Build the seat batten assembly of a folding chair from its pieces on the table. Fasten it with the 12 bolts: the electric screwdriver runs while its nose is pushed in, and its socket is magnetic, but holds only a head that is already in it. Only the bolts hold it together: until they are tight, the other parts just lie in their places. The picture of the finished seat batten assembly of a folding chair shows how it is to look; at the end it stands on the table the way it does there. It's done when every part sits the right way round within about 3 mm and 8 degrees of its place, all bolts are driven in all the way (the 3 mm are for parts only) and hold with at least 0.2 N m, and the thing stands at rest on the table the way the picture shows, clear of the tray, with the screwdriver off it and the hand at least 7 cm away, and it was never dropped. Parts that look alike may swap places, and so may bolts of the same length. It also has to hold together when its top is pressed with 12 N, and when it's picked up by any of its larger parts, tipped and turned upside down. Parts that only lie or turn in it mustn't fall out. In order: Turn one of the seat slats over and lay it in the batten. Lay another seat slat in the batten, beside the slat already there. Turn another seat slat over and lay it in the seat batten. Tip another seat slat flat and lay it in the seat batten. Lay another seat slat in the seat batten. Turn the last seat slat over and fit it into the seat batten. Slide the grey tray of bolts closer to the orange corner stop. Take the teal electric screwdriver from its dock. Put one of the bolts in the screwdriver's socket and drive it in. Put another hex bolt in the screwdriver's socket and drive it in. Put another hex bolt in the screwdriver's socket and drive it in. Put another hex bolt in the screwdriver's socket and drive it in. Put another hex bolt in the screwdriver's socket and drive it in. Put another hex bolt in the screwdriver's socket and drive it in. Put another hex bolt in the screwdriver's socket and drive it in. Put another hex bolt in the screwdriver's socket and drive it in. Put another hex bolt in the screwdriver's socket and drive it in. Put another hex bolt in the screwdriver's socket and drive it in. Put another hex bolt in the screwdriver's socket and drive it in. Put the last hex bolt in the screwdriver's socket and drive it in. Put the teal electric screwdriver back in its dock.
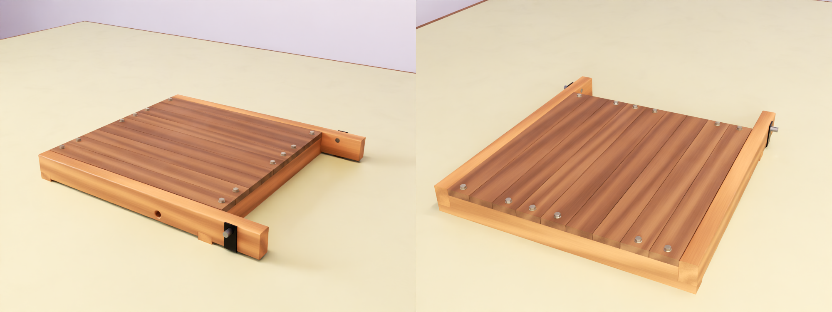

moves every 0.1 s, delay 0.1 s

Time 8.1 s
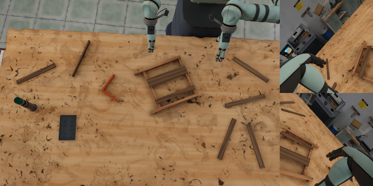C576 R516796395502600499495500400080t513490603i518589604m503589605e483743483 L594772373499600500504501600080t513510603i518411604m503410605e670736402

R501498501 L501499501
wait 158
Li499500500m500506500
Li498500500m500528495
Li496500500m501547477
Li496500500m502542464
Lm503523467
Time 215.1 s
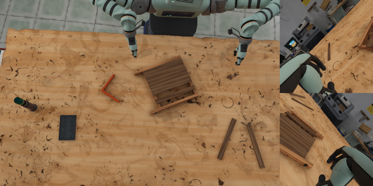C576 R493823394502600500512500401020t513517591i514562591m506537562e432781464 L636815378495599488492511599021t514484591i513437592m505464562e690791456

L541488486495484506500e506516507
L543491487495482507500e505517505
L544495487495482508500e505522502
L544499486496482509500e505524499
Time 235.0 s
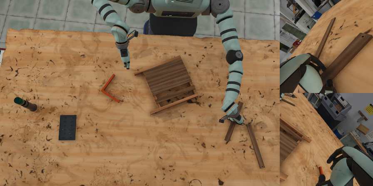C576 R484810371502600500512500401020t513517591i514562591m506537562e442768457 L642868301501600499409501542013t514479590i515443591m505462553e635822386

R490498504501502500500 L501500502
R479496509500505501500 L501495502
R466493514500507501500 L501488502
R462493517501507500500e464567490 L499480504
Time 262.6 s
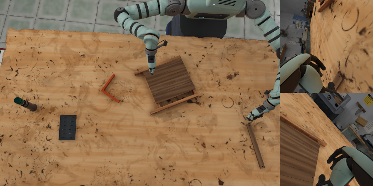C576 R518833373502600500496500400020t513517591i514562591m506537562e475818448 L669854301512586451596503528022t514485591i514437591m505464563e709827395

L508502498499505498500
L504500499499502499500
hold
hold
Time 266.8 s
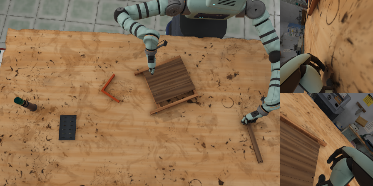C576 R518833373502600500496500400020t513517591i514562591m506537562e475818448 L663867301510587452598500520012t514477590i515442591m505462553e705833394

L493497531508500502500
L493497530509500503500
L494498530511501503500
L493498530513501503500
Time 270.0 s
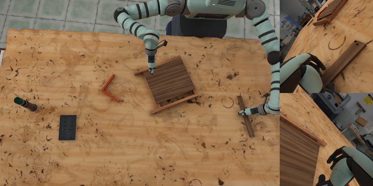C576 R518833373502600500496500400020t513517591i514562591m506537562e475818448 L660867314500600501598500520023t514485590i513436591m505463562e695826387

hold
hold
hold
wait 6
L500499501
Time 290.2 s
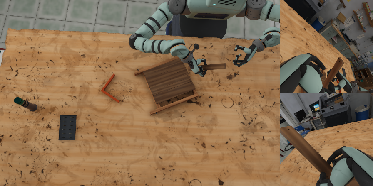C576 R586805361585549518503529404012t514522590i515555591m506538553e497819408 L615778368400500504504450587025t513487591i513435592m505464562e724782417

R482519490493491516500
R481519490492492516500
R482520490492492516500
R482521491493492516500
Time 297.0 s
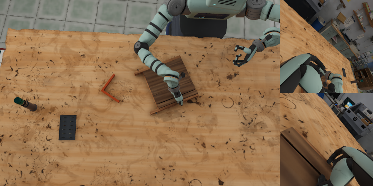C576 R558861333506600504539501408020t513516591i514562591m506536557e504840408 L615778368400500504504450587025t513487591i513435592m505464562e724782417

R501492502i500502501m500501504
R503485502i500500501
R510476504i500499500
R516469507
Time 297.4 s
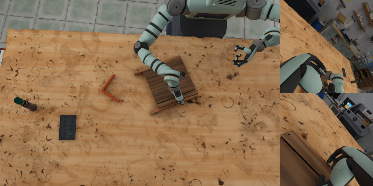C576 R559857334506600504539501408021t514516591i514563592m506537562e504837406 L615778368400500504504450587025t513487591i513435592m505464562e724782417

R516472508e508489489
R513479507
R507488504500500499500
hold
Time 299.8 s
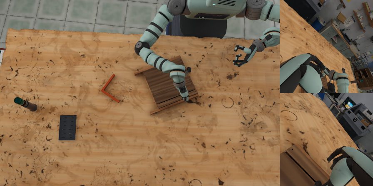C576 R561848337503600507538505408046t513501601i512582603m506537562e505832404 L615778368400500504504450587025t513487591i513435592m505464562e724782417

R486506502504501504500
R487506503503501504500t500495500i500502499
R488506503503501503500t500497499
R492507502502500502500
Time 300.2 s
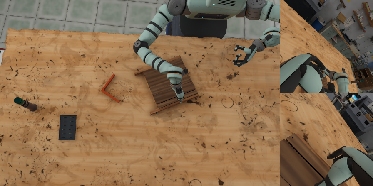C576 R555852338498599513536513408058t513491604i513586605m506537562e503831405 L615778368400500504504450587025t513487591i513435592m505464562e724782417

R497507501i500503499
R499507501
R500506502
R500504503
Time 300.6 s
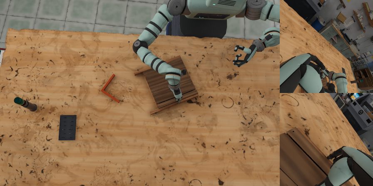C576 R555856338497599513537513408060t513489603i513587604m506537562e503833406 L615778368400500504504450587025t513487591i513435592m505464562e724782417

R499501504
R499499504
R499499504
R498499504i501501499
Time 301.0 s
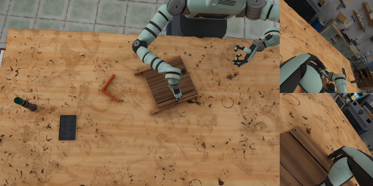C576 R554856339497599513537513408061t513489603i513588604m506537562e502834407 L615778369400500504504450587025t513487591i513435592m505464562e724782417

R498499504
R499498504
R499498504
R499497503
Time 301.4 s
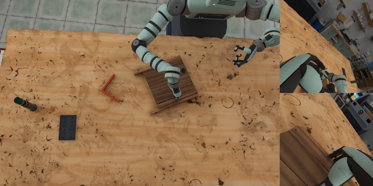C576 R554856341497599513537513408061t513489603i513589604m506537562e501833408 L615778368400500504504450587025t513487591i513435592m505464562e724782417

R500493502t500502501i500499500
R508487499498500498500t500510500
R521481494495499495500t500514495
R527479492494498494500t500514489
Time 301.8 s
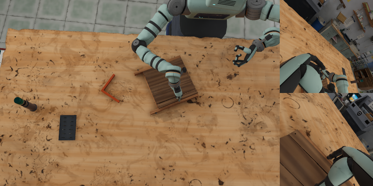C576 R558851339501600509538509408050t513499603i513585605m506537562e502832406 L615778369400500504504450587025t513487591i513435592m505464562e724782417

R525481492494499494500t500511487e517503489
R517487495496499496500t500511491
R507494499t499501500i499497501
Rt500503502i500489502m500500499
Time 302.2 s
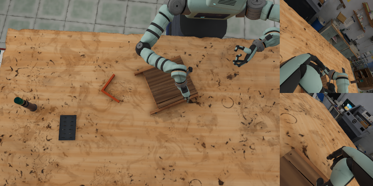C576 R566846336506600504539501408036t513512592i513584605m506537562e507832403 L615778369400500504504450587025t513487591i513435592m505464562e724782417

Rt500508498i500480501m500500497
Rt501513495i501478499
Rt501512495i501484496m500500497
Ri501491492m500500497
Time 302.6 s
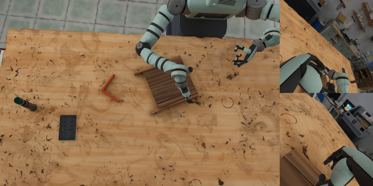C576 R566846336506600504539501408013t514522589i514560605m506537559e507833403 L615778368400500504504450587025t513487591i513435592m505464562e724782417

Rt501505499i501497492
Rt501504499i501500491m500500497
Rt500495503i499508496m500499505
Rt500495502i500502495
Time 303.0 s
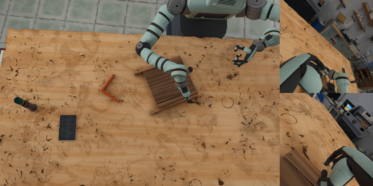C576 R566846336506600504539501408008t515526589i515558595m506537557e507833403 L615778368400500504504450587025t513487591i513435592m505464562e724782417

Rt499490502i499505497m500500505
hold
Ri499503499
hold
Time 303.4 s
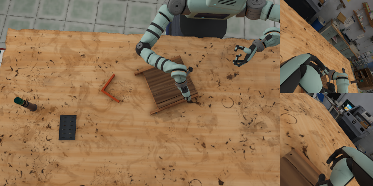C576 R566846336506600504539501408020t514516591i514562591m506537562e507833403 L615778368400500504504450587025t513487591i513435592m505464562e724782417

hold
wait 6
R495499501t498494500i500506500
R486501499501501501500t499489504i499511505
R477503497502501502500t499486509i499516511
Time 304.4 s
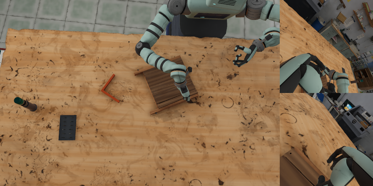C576 R563847336505600505539502408028t513511592i513568593m506537562e506832403 L615778368400500504504450587025t513487591i513435592m505464562e724782417

R472504495503501503500t500485512i499517512
R470504494503500503500t502483508i501512507
R468504494503500503500t501489503
R468505495503501503500t500495500i501503499
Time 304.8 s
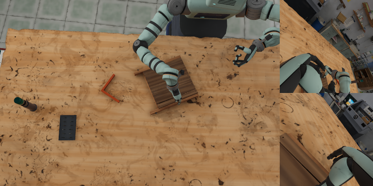C576 R550849333501600509538508408057t514492604i513587605m506537562e502831406 L615778368400500504504450587025t513487591i513435592m505464562e724782417

R469506495503501503500t499498499
R474506496502501503500
R480507497501501503500
R488507499t500499500
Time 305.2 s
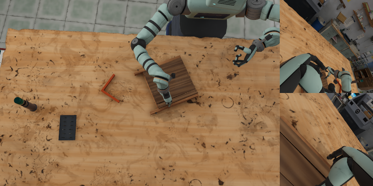C576 R538853331498599513537513408059t513490603i513586605m506537562e500831408 L615778368400500504504450587025t513487591i513435592m505464562e724782417

R496506501
R499505502
R500504502
R500502503
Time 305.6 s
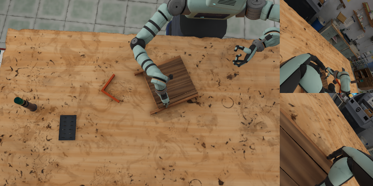C576 R536856331497599513536513408059t513489603i513586605m506537562e499833409 L615778369400500504504450587025t513487591i513435592m505464562e724782417

R500500504e502505499
R499499504i500504499
R499499504501500500500
R499499504i500503499 L500498501
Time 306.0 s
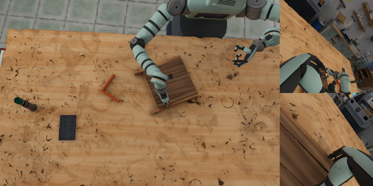C576 R536856332497599513536513408061t513489603i513590604m506537562e498833410 L615778368400500504504450587025t513487591i513435592m505464562e724782417

R498499504
R498499504
Ri500498501
R500497502
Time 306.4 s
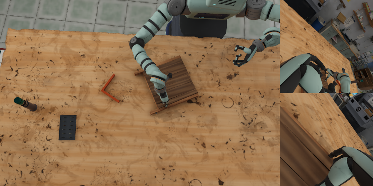C576 R535856333497599513536513408063t513489603i513592602m506537562e498833411 L615778368400500504504450587025t513487591i513435592m505464562e724782417

R500494502t500503501i500496501
R508490503499500499500t500509500i500497501
R519488504498500498500t500513496
R530488504497499498500t500514489
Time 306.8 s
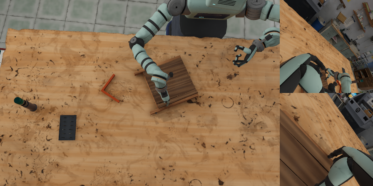C576 R539853334498599512537512408052t513498603i513589604m506537562e498832410 L615778368400500504504450587025t513487591i513435592m505464562e724782417

R538488504497499497500t500512487
R541488505497499496500t500511491
R542487505496499495500t500503499i500491502
R537488505496499496500t500502502i500484503m500500499
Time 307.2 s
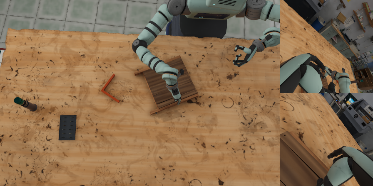C576 R557849335504600507538505408037t513512592i513587604m506537562e503832405 L615778368400500504504450587025t513487591i513435592m505464562e724782417

R529490505497499497500t500506501i500478502m500500497
R517493504t501510498i501478500e510505494
R507496502m500500497
Rt501509495i501490491m500500497
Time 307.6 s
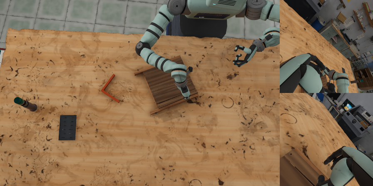C576 R566846336506600504539501408017t513519592i514561606m506537559e507833402 L615778368400500504504450587025t513487591i513435592m505464562e724782417

Ri501495491
Rt501505497i501499491m500500497
Rt500493502i499507494m500500499
Rt500496502i499502495m500500505
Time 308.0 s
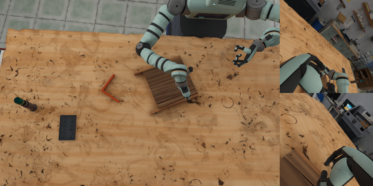C576 R566846336506600504539501408010t514524589i515557595m506537556e507833402 L615778368400500504504450587025t513487591i513435592m505464562e724782417

Rt499492502i499506497
Rm500500505
hold
hold
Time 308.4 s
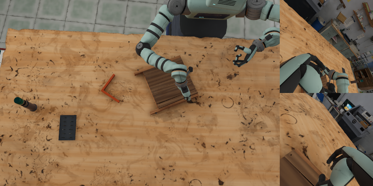C576 R566846336506600504539501408020t513517591i514563592m506536562e507833402 L615778368400500504504450587025t513487591i513435592m505464562e724782417

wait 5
R499499501t500498500i500501500
R491500499t499493500i499507500
R482501498501500501500t499488506i499512507
R475503496502501502500t500486511i500516513
R470504495503501503500t500484512i500516511
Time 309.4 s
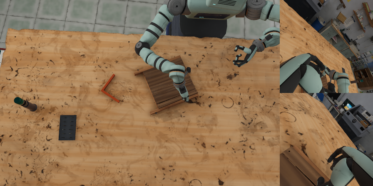C576 R560847335505600505539503408034t513508595i512573597m506536562e504832404 L615778368400500504504450587025t513487591i513435592m505464562e724782417

R468505495503501504500t501484506i501512504
R467505494503501504500t500491501
R467505494503501503500t500495499i500502499
R468506495503501503500
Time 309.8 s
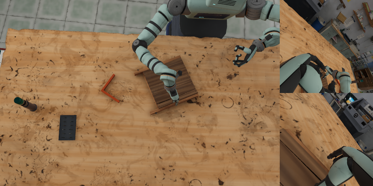C576 R546850333500599510538509408058t513491604i513588604m506536562e501831407 L615778368400500504504450587025t513487591i513435592m505464562e724782417

R477507498502500503500
R486507499501500502500
R493507500
R498506501
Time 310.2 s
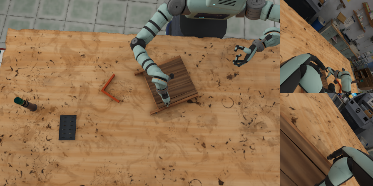C576 R537854331497599513537513408059t513489603i513585605m506536562e499832409 L615778368400500504504450587025t513487591i513435592m505464562e724782417

R500504502
R500502503
R499500503
R499499504i500504499
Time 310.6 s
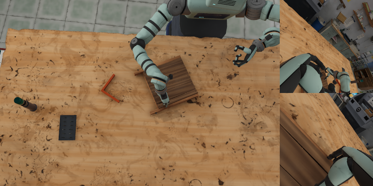C576 R536856332497599513537513408059t513489603i513586605m506536562e499833409 L615778368400500504504450587025t513487591i513435592m505464562e724782417

R499499505i500504499
R499499505i500503499
R499499504i500502499
R499499504
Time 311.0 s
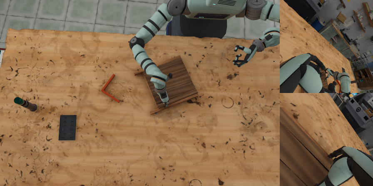C576 R536856333497599513537513408062t513489603i513591603m506536562e497833411 L615778368400500504504450587025t513487591i513435592m505464562e724782417

R499499504i501499500
Ri501498501
R499496503
R501493503t500502501i500497502
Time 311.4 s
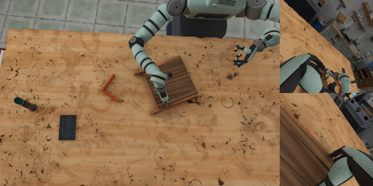C576 R536856334497599513537513408062t513489603i513592603m506536562e497833411 L615778368400500504504450587025t513487591i513435592m505464562e724782417

R510490503499500499500t500508501
R522487504498500498500t500510498
R533486504497499497500t500512493
R540487504497499496500t500512487e515504487
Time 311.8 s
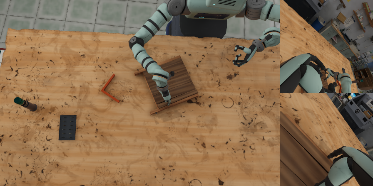C576 R542852335499599510537510408051t513499603i513589604m506536562e499831409 L615778368400500504504450587025t513487591i513435592m505464562e724782417

R542488504497499496500t500510489
R540487505496499496500t501511493
R533489505496499496500t500501501i500488503
R525492504497499497500t500503502i500481503m500500498
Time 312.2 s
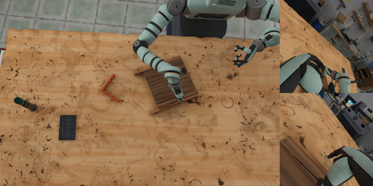C576 R560847336505600505539503408037t513513592i513588604m506536562e504832404 L615778368400500504504450587025t513487591i513435592m505464562e724782417

R514494503t500507501i500475502m500500497
R505497502t501510499i501480500
Rt501509497i501487497m500500497
Rt500508494i501493489m500500497
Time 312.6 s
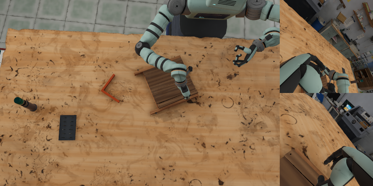C576 R566846337506600503539501408016t513520593i514561606m506536559e506832403 L615778368400500504504450587025t513487591i513435592m505464562e724782417

Rt501506495i501496487
Rt501505497i501500489m500500497
Rt500493502i500504495m500500502
Rt499495502i499503498m500500505
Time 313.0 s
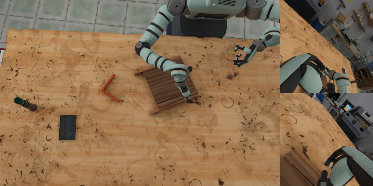C576 R566846337506600503539501408006t514527588i515555592m506537556e506832403 L615778368400500504504450587025t513487591i513435592m505464562e724782417

Rt499491502i498507500
Rt500494501m500500504
hold
Rt500498500i500501500
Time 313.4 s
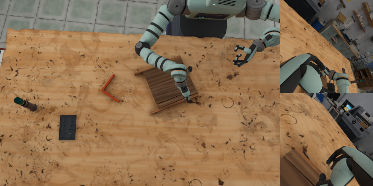C576 R565846337506600504539501408019t514517591i514562592m506536562e506832403 L615778368400500504504450587025t513487591i513435592m505464562e724782417

hold
hold
R500498501
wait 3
R500499504t500496500i500504500
R501501511501500501500t499491502i499509502
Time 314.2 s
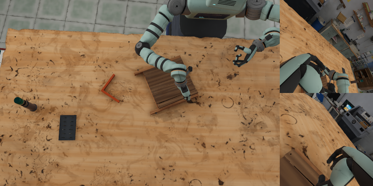C576 R566846337506600503539501408022t514515591i514563592m506536562e506832403 L615778368400500504504450587025t513487591i513435592m505464562e724782417

R503503518502501502500t499487508i499514508
R505505523503501503500t499486512i499516513
R505506526504501504500t500483510i500513509
R505507527504501504500t501487505i501508503e497500503
